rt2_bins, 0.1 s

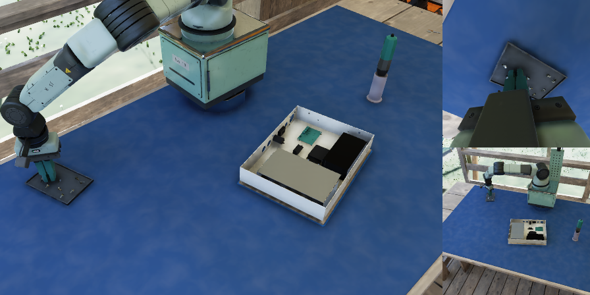R -5 -572 18, 0 0 -100, 51 86 0, 6. Camera 876 -760 830, -55 49 -68, 67 74 0

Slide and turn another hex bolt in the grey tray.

0 128 128 130 128 128 128 245
